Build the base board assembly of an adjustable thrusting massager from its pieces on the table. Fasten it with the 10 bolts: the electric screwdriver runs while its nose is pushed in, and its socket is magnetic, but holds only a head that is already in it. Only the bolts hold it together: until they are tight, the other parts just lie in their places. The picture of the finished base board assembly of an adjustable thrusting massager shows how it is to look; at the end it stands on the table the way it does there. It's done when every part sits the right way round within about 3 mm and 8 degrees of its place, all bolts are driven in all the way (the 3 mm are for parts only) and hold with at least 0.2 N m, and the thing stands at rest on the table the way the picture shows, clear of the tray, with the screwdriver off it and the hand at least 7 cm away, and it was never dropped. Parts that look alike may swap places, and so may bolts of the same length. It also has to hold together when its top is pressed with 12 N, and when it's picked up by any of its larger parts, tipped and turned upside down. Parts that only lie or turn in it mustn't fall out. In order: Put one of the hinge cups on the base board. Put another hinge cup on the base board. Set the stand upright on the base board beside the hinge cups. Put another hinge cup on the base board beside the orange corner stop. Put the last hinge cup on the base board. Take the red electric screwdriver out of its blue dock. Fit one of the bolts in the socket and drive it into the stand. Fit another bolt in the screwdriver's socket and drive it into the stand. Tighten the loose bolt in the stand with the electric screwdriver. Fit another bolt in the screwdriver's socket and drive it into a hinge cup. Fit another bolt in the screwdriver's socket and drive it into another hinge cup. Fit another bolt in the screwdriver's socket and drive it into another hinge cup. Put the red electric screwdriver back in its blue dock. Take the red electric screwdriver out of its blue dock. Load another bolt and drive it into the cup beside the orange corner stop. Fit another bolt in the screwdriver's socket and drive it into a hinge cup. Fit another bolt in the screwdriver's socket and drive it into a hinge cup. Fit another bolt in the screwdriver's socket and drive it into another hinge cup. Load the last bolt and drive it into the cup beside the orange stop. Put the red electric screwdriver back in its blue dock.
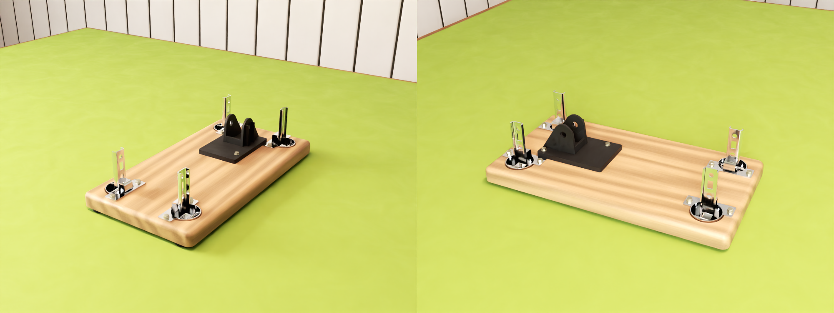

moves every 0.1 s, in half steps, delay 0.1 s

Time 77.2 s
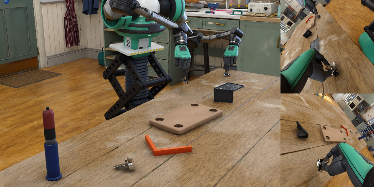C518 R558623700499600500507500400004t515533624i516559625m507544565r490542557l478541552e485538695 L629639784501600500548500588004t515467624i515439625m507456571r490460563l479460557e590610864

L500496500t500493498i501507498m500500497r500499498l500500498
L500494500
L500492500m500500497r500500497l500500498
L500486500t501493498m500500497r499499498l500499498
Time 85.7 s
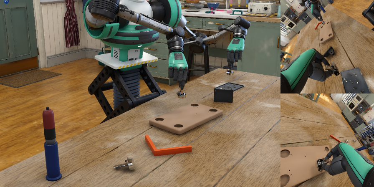C518 R545615624499600500507500400004t515533624i516559625m507544565r490542557l478541552e470535619 L615615708500600500548500588004t516466624i516440625m507456566r490458558l478459553e586602788

Rt501507498
hold
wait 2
Lt500493498
hold
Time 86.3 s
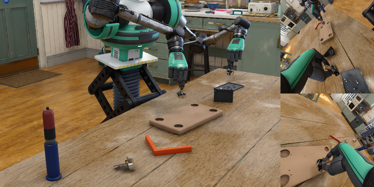C518 R545615624499600500507500400004t515533624i516559625m507544565r490542557l478541552e470535619 L615615708500600500548500588004t516466624i516440625m507456566r490458558l478459553e586602788

hold
hold
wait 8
Lt500493498
hold
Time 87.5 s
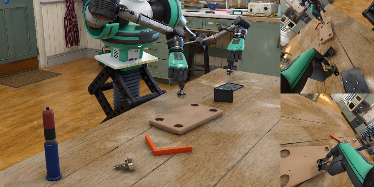C518 R545615624499600500507500400004t515533624i516559625m507544565r490542557l478541552e470535619 L615615708500600500548500588003t515466624i516440625m507456566r490458558l478459553e586602788

hold
hold
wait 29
R501500502500496500500
R503500505500488500500
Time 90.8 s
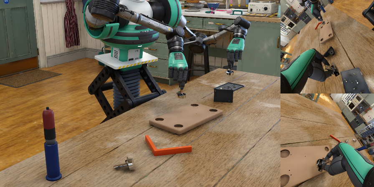C518 R545615624499600500507500400004t515533624i516559625m507544565r490542557l478541552e470535619 L615615708500600500548500588003t515466624i516440625m507456566r490458558l478459553e586602788

R505502509500480500500
R508504509500472500500
R509506511500466500500
R510504513500464500500
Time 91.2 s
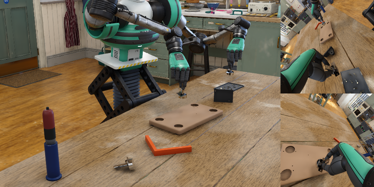C518 R546616625499600499524500403004t515533624i516559625m507544565r490542557l478541552e468535619 L615615708500600500548500588003t515466624i516440625m507456566r490458558l478459553e586602788

R508502514500464500500e483496498
R510504513499462498500
R510504513501462497500
R508506514502464499500
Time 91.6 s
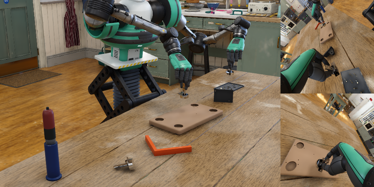C518 R548617628499600499549499413004t515533624i516559625m507544565r490542557l478541552e465535618 L615615708500600500548500588003t515466624i516440625m507456566r490458558l478459553e586602788

R510504513500464500500
R510504513500464500500e486498499
R510504513500462500500
R511504515502462499500
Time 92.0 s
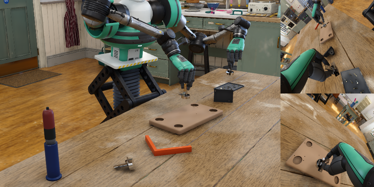C518 R551618631499600499571500429004t515533624i516559625m507544565r490542557l478541552e461536617 L615615708500600500548500588003t515466624i516440625m507456566r490458558l478459553e586602788

R510506513502464499500
R511506512499464498500e491498500
R511506512499464498500 Le502504499
R510502513499464498500e496494500
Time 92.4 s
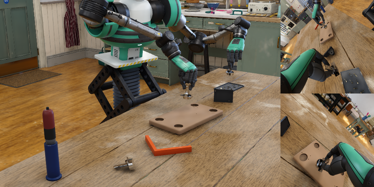C518 R553619633500600499587499451004t515533624i516559625m507544565r490542557l478541552e459536617 L616615708500600500548500588003t515466624i516440625m507456566r490458558l478459553e585601789

R508510514501464502500
R513496511499462498500e495502498
R508510514500462500500
R508508514500464500500
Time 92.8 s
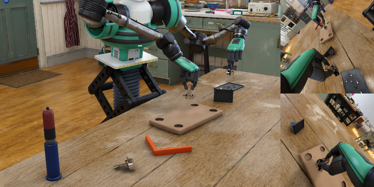C518 R555622636500600499597500477004t515533624i516559625m507544565r490542557l478541552e458536617 L615616708500600500548500588003t515466624i516440625m507456566r490458558l478459553e586602788

R511500512500464500500e504500500
R510504513501464502500e503512498 Lt500493498
R510504513500462500500 Le498496501
R510502513499462498500i501494498
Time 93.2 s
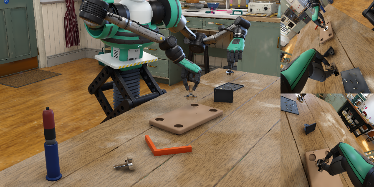C518 R557622639500600499600500503004t515533624i516559625m507544565r490542557l478541552e459538617 L616615708500600500548500588003t515466624i516440625m507456566r490458558l478459553e586602788

R506514515500464500500
R513500511499464498500
R511506512500462500500
R510504513500462500500
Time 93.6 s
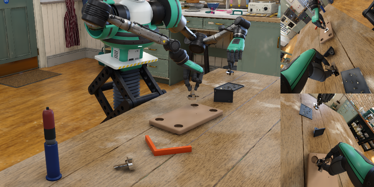C518 R560624642501600498595500530004t515533624i516560625m507544565r490542557l478541552e462540617 L616615708501600500548500588003t515466624i516440625m507456566r490458558l478459553e586602788

R510504513500462500500
R509506511500462500500e515530498
R510506513500464500500
R510504513499464498500
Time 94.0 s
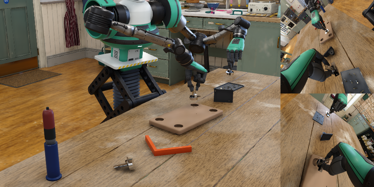C518 R562625644501600499584500555004t515533624i516560625m507544565r490542557l478541552e464547616 L615616708500600500548500588003t515466624i516440625m507456566r490458558l478459553e586602788

R507508512499470498500
R504518507500480500500
R502520503500490500500
R500512500500496500500
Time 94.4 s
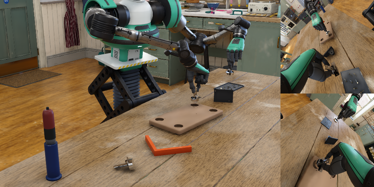C518 R563628646502600499572500569004t515533624i516560625m507544565r490542557l478541552e468553616 L615615708501600500548500588003t515466624i516440625m507456566r490458558l478459553e586602788

hold
R500498500
hold
hold
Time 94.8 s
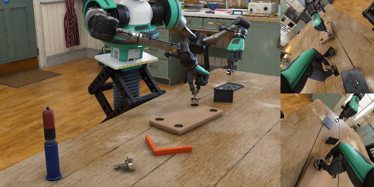C518 R563629646502600499571500570004t515533624i516560625m507544565r490542557l478541552e469554616 L615615708500600500548500588003t515466624i516440625m507456566r490458558l478459553e586602788

hold
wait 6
Rt502507498
hold
hold
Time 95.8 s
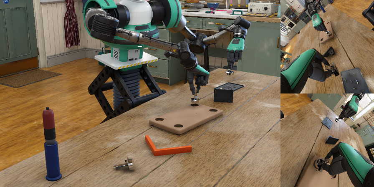C518 R563629646502600499571500570004t515533624i516560625m507544565r490542557l478541552e469554616 L615615708500600500548500588003t515466624i516440625m507456566r490458558l478459553e586602788

Rt500506498i501493498
hold
hold
hold
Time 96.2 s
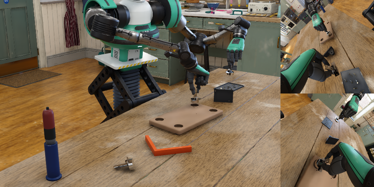C518 R563629646502600499571500570004t516533624i516560625m507544565r490542557l478541552e469554616 L615615708500600500548500588003t515466624i516440625m507456566r490458558l478459553e586602788

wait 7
Lt501493498
hold
hold
hold
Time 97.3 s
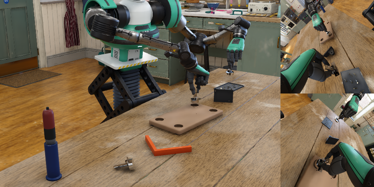C518 R563629646502600499571500570004t516533624i516560625m507544565r490542557l478541552e469554616 L615615708500600500548500588003t515466624i516440625m507456566r490458558l478459553e586602788

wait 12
Rt500507498
hold
hold
hold
hold
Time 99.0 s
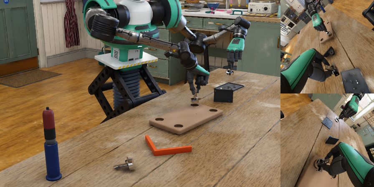C518 R563629646502600499571500570004t515533624i516560625m507544565r490542557l478541552e469554616 L615615708500600500548500588003t515466624i516440625m507456566r490458558l478459553e586602788

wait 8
R500502500498498501500
R503506501498496504500
R503510501497496506500
R500510500497496506500
R500508500496498505500
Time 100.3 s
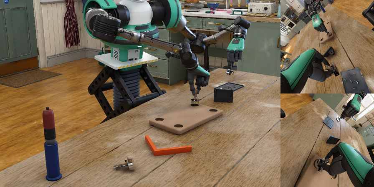C518 R563630646499600497570503571004t515533624i516560625m507544565r490542557l478541552e471554617 L615615708500600500548500588003t515466624i516440625m507456566r490458558l478459553e586602788

hold
Rt500506498
hold
hold
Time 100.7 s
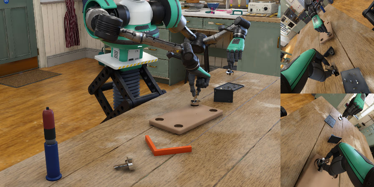C518 R564631646497600495569505572004t515533624i516560625m507544565r490542557l478541552e472554617 L615615708500600500548500588003t515466624i516440625m507456566r490458558l478459553e586602788

hold
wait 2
R498502501
R498504501
R500504500
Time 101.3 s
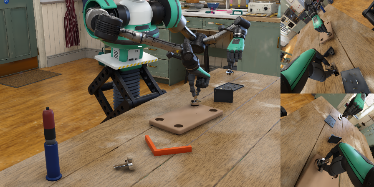C518 R563631646497600495569505572004t515533624i516559625m507544565r490542557l478541552e472554617 L615615708500600500548500588003t515466624i516440625m507456566r490458558l478459553e586602788

R500504500
R498504501
R498504501
R498504501
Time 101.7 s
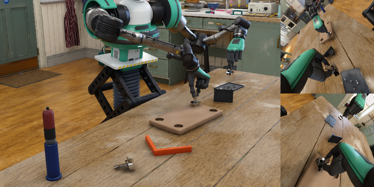C518 R563632646497600495569505572004t515533624i516559625m507544565r490542557l478541552e472555617 L615615708500600500548500588003t515466624i516440625m507456566r490458558l478459553e586602788

R500504500t501506499
R501504502
R500498500
hold
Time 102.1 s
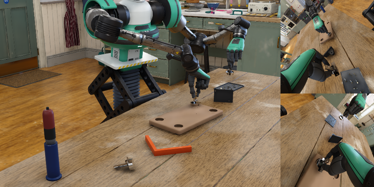C518 R563633646497600495569505572004t515533624i516559625m507544565r490542557l478541552e473555617 L615615708501600500548500588003t515466624i516440625m507456566r490458558l478459553e586602788

hold
hold
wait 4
R501500502t500507498
R505500504
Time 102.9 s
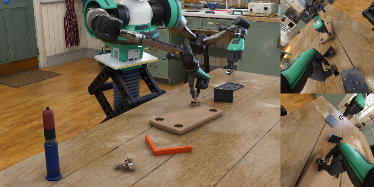C518 R563633646497600495569505572004t515533624i516559625m507544565r490542557l478541552e472555617 L615615708500600500548500588003t515466624i516440625m507456566r490458558l478459553e586602788

R506500506
R506502506
R503502505502498499500
hold
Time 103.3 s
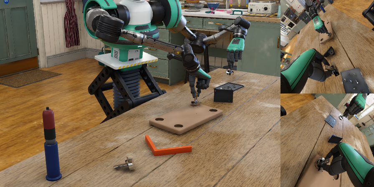C518 R564633647497600495569505572004t515533624i516559625m507544565r490542557l478541552e474555617 L615615708500600500548500588003t515466624i516440625m507456566r490458558l478459553e586602788

R499502498502500496500
R498502497502500496500t501506498
R495502496505500497500
R493502495505500497500
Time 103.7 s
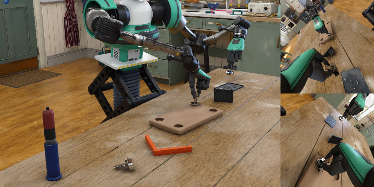C518 R564634647499600497569503573004t515533624i516559625m507544565r490542557l478541552e473557617 L615615708500600500548500588003t515466624i516440625m507456566r490458558l478459553e586602788

R493504495
R496506498501500497500
R497508499
R497510499
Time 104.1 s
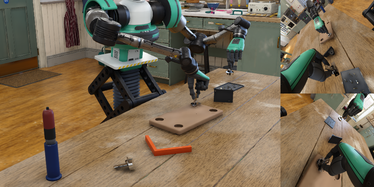C518 R563634646501600499569500573004t515533624i516559625m507544565r490542557l478541552e470559617 L615615708500600500548500588003t515466624i516440625m507456566r490458558l478459553e586602788

hold
R499504498
hold
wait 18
Lt502493498
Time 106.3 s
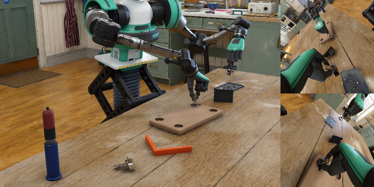C518 R563636646501600499569500573004t515533624i516560625m507544565r490542557l478541552e470559617 L615615708500600500548500588003t515466624i516440625m507456566r490458558l478459553e586602788

hold
hold
Lt500493498
hold
